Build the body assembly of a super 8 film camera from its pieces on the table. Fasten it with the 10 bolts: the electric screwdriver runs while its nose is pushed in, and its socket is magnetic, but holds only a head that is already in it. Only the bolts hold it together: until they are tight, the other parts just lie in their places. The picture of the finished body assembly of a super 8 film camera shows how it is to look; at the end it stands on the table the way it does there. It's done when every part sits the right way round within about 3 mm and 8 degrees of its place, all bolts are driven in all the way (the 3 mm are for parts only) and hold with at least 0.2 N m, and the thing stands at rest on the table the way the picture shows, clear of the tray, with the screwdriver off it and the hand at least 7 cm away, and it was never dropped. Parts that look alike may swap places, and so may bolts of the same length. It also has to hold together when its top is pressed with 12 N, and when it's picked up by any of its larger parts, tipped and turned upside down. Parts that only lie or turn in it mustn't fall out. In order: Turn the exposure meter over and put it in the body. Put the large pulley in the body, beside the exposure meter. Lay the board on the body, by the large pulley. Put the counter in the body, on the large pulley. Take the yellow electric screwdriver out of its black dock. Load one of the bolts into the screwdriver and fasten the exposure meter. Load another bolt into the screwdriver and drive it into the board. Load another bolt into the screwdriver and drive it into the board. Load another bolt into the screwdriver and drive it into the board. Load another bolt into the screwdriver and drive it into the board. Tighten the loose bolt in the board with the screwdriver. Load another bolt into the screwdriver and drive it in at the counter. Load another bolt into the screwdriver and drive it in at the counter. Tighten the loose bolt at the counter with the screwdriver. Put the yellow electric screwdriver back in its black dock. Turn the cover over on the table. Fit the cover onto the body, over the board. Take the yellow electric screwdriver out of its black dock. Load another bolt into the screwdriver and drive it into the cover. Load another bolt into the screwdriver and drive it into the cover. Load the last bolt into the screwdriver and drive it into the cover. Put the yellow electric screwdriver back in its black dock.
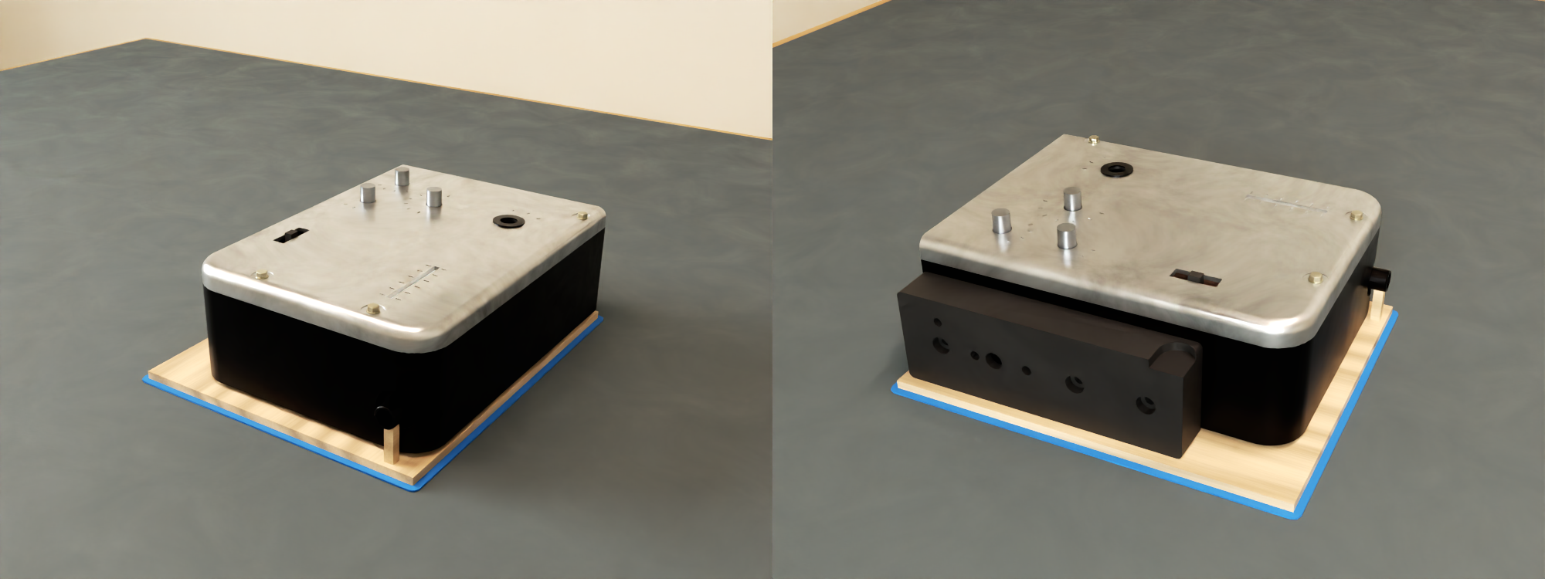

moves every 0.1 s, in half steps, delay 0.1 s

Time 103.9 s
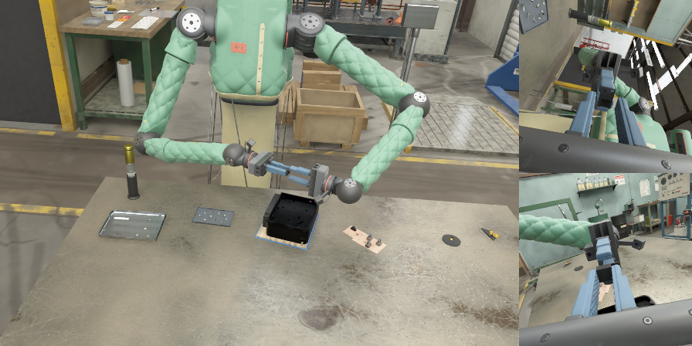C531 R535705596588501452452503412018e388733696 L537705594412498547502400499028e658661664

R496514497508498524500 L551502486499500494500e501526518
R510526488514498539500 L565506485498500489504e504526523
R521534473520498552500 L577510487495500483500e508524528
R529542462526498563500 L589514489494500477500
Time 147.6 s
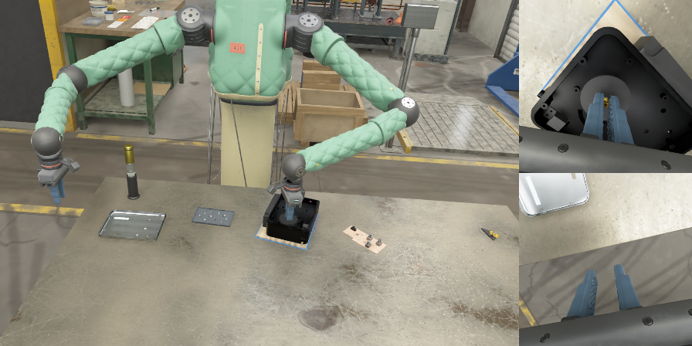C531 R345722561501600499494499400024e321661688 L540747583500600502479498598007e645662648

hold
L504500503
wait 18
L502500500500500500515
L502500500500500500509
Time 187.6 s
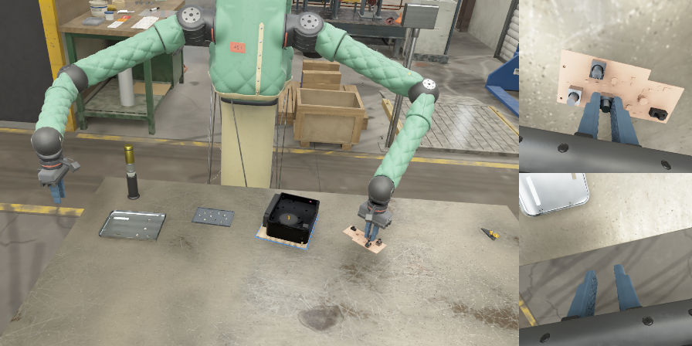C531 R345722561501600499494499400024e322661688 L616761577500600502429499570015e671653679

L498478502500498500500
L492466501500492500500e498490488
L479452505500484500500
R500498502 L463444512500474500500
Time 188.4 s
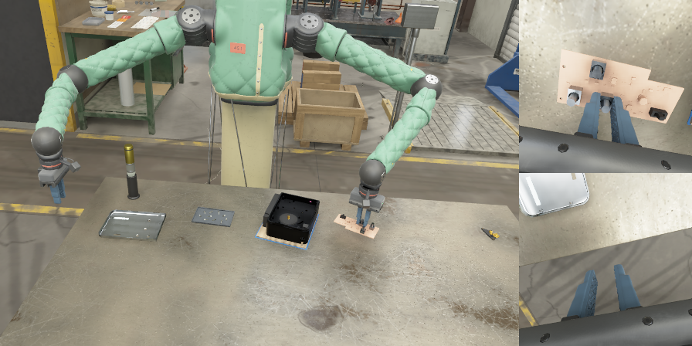C531 R345722561501600499494499400024e321661688 L604746581499600501411499546015e673649679

L415450526500440502500
L411460526500438502500e476514463
L410474530502436500500
L410480532500434500500
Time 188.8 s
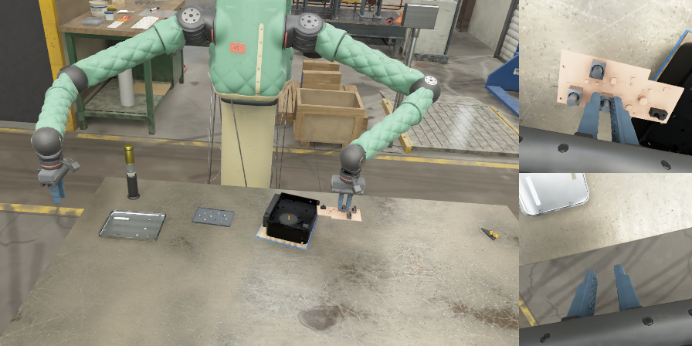C531 R345722561501600499494499400024e321662688 L586736587499600501400499504015e671650676

L407490535500432500500
L409496533500432500500
L407500533500430502500e454542458
L407502533500430500500
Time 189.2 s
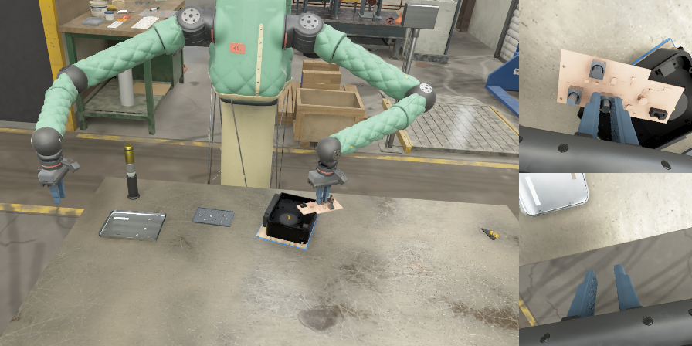C531 R345722561501600499494499400024e321662688 L567734594499600501410500456015e665657670

L409504533500432500500
L412504532500434500500
L420504527500440502500e449546467
L435512526500450502500
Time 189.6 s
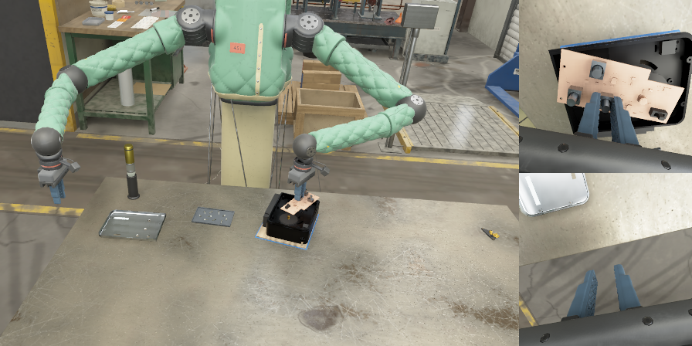C531 R345722561501600499494499400024e321661688 L547735600499600500443500418015e655666662

L454516521498464500500
L473520514500480500500
L487518506500490500500
L496512501
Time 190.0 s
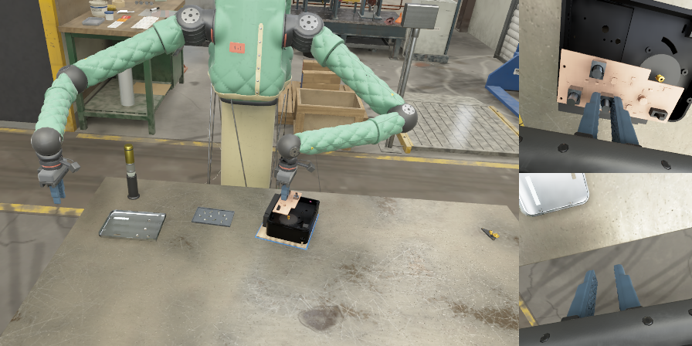C531 R345722561501600499494499400024e321661688 L535739604499600500468500405015e648673659

L500508502
hold
hold
L504496501
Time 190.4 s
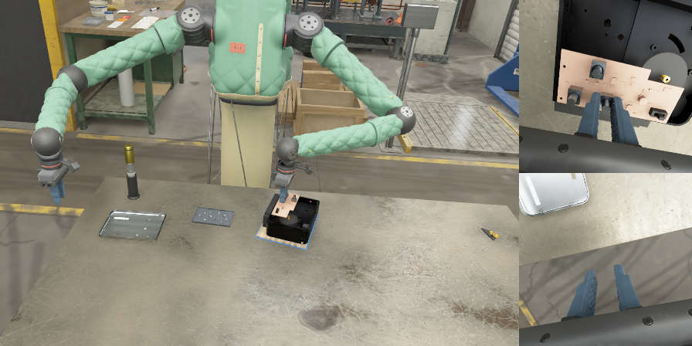C531 R345722561501600499494499400024e321661688 L534741605499600500469500405015e647675659

hold
hold
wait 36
L502500502
L501506504
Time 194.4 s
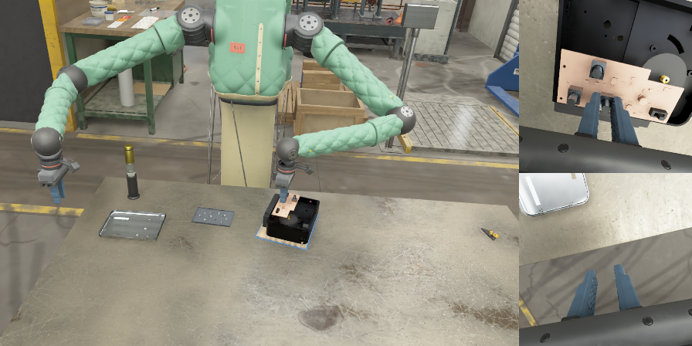C531 R345722561501600499494499400024e321661688 L535741604499600500469500405015e648675659

L501510504
L501512504
L499508504
L499510506
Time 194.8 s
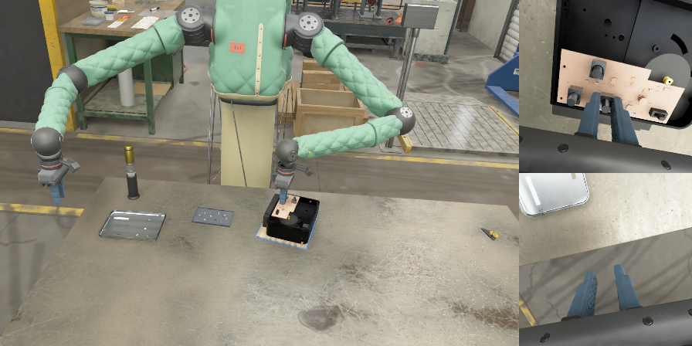C531 R345722561501600499494499400024e321661688 L535743605500600499469498405015e647676660

L499510506
L500506502
hold
L501500504
hold
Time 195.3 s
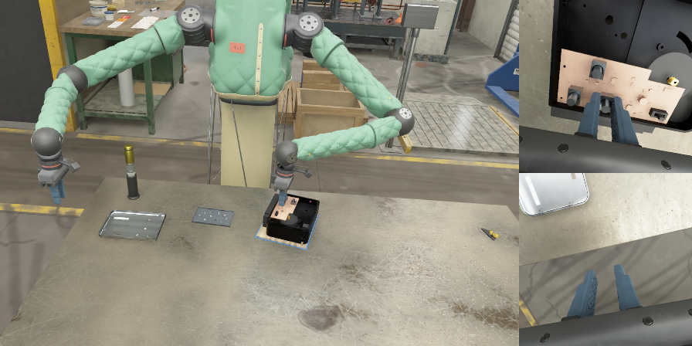C531 R345722561501600499494499400024e322661687 L534745605499600500469500405015e647677660

L502500502
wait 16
L502498502
hold
L502498500
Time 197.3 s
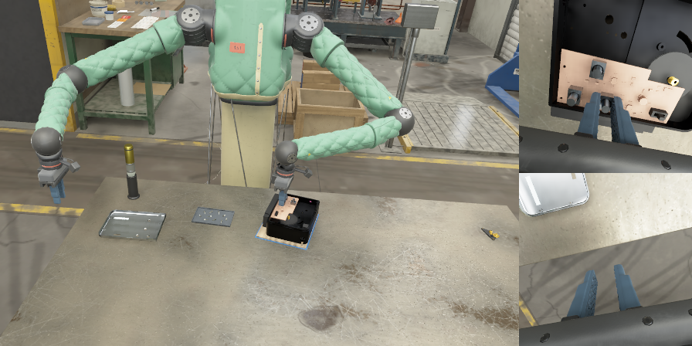C531 R345722561501600499494499400024e322661688 L534745605499600499469499405015e647677660

hold
hold
L502500502
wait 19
L504498503500500500514
L504498503500500500508
hold
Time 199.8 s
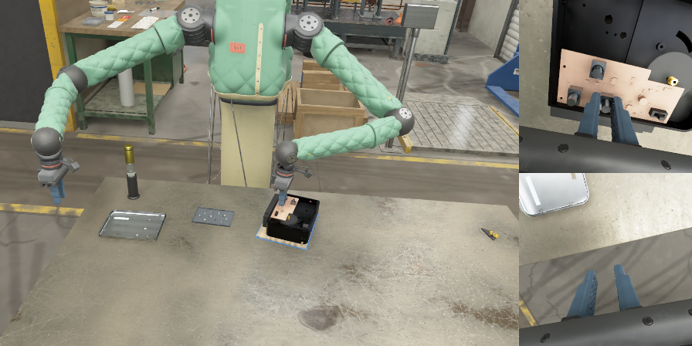C531 R345722561501600499494499400024e322661687 L534745605499600499469499405015e647677660

hold
hold
L500494502
L500488502e492494487
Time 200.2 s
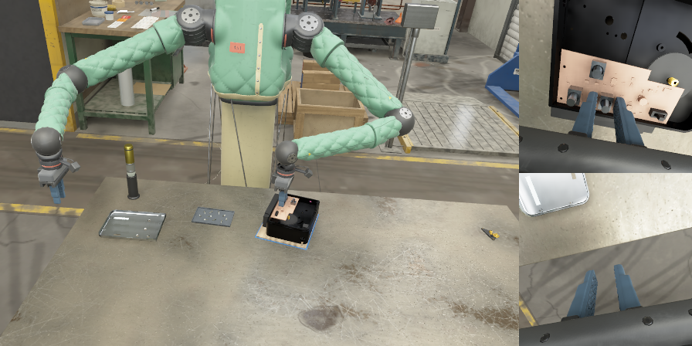C531 R345722561501600499494499400024e322661688 L534745605499600499469499405023e647677660

L502480502
L504476503
L504474503
L502474500
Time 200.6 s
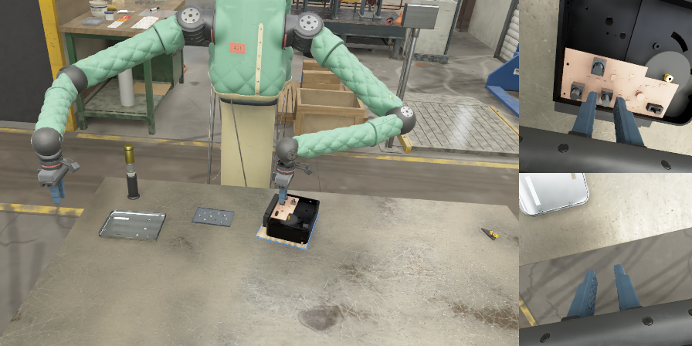C531 R345722561501600499494499400024e321661688 L534741605499600499469499405023e648675659

L502478500
L502484500
hold
L500496502
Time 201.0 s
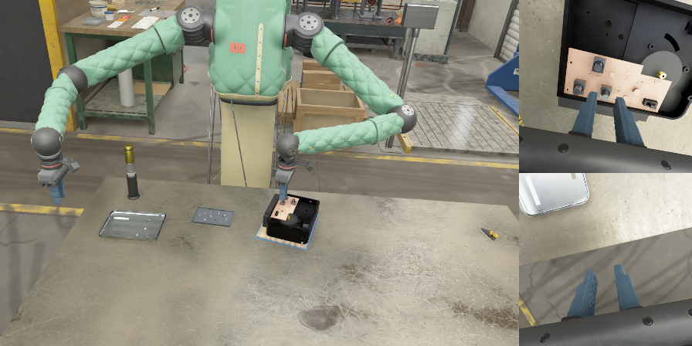C531 R345722561501600499494499400024e321661688 L534738605499600499469499405023e648673659

hold
hold
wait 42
L504496501500500500505
L514496500500504500500
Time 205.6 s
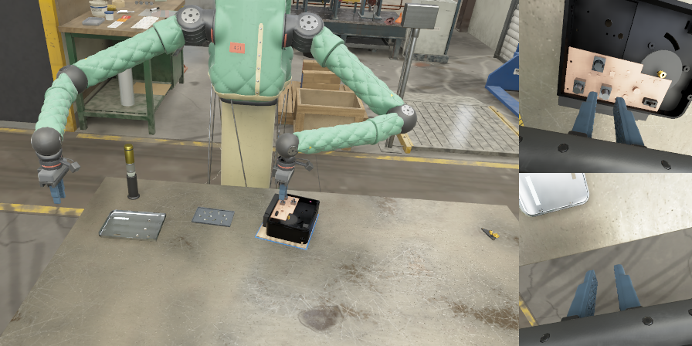C531 R345722561501600499494499400024e321661688 L534738605499600499469499405023e648673659

L528496501500512500500
L549494500500522500500
L568490495500530500503
L588492496500536500500e547456532
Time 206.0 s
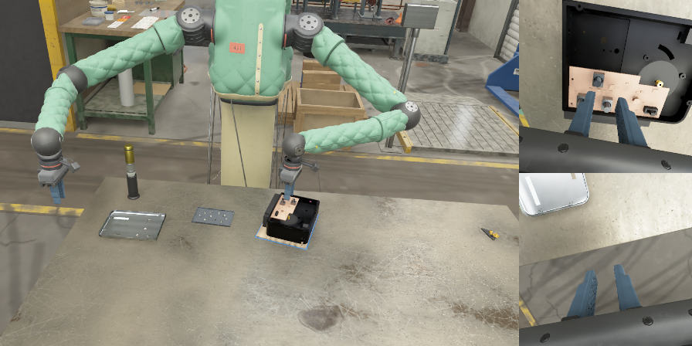C531 R345722561501600499494499400024e321661688 L542737604499600500458499409031e652671661

L602494497500542500500
L610494496500546500500
L612492494500548500505
L610490494500546500500
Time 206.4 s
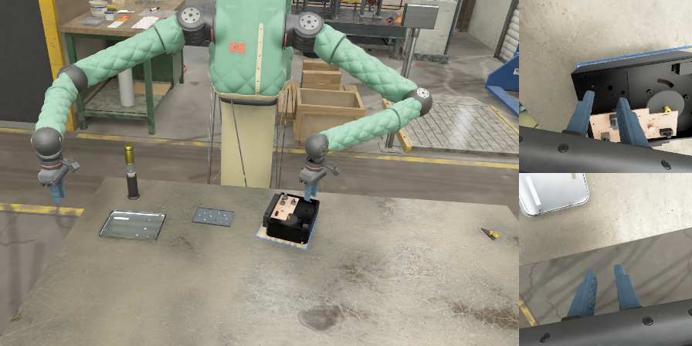C531 R345722561501600499494499400024e321661688 L563736603499600500432499427037e664661671

L604492495500546500500
L602494497500546500500e536456540
L602494497500546500505
L607494493500546500500
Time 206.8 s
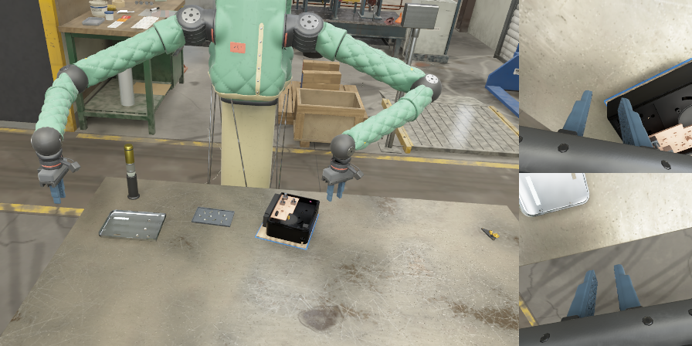C531 R345722561501600499494499400024e322661688 L585735601499600500411499454042e674650683

L604496497500546500503
L608498498500548500500
L604500497500546500500
L602498497500546500500
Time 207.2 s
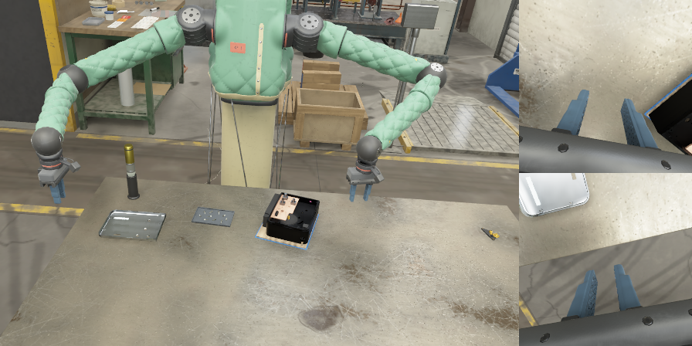C531 R345722561501600499494499400024e322661687 L608734600498600501401498487044e681642694

L600496496500546500505
L604498497500546500500
L610502496500548500503
L608504498500548500500e507480517
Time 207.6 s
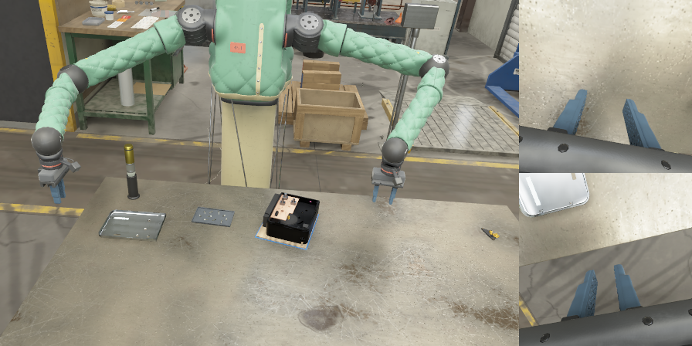C531 R345722561501600499494499400024e322661687 L630735599498600501402498521052e685636703

L608504498498546498500
L606504495498546498500
L608508496500546500504
L603506493500546500500
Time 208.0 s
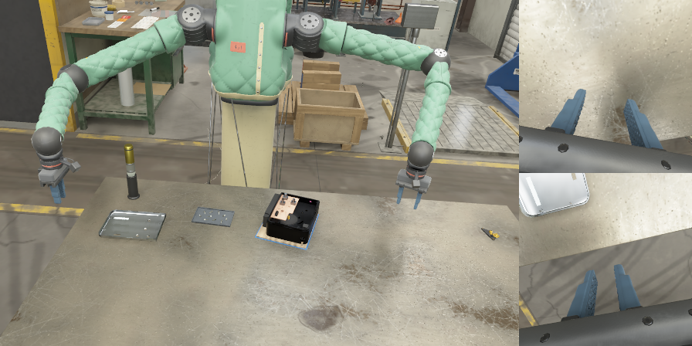C531 R345722561501600499494499400024e322661687 L653737597499600502415498553057e687631709

L603506493498546500500
L602506495498546500500
L600510498500546498500
L602514499500546498500
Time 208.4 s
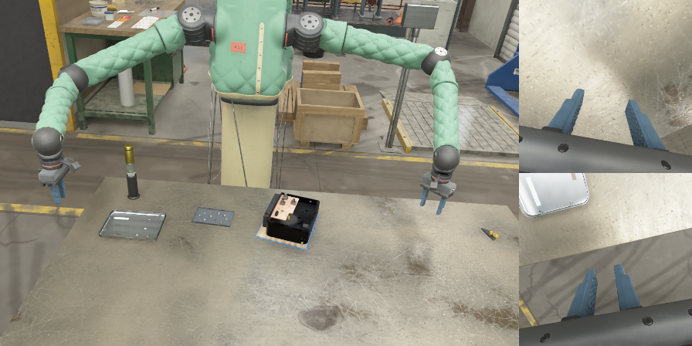C531 R345722561500600499494499400024e322661687 L675739595499600502437498578056e688630711

L602516497498546500500
L602516495498546500500
L604516495498546498500e491520468
L604514499500546498500
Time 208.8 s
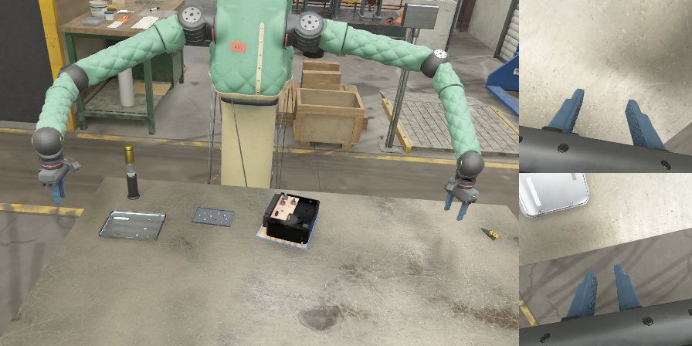C531 R345722561500600499494499400024e322661687 L698743594499600502467498595056e687632710

L597506500500546498500
L597508500498546500500
L600510496498546500500
L590512495498542498500
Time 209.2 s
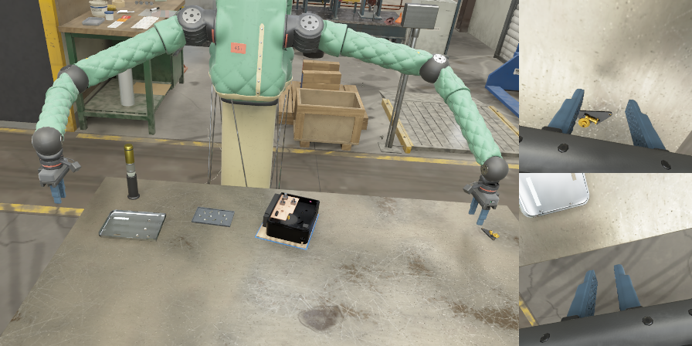C531 R345722561500600499494499400024e322662687 L719746593499600501501499600056e686636705

L576512496500534498500
L551508498500524498500
L531504499498516498500
L514498500498508498500
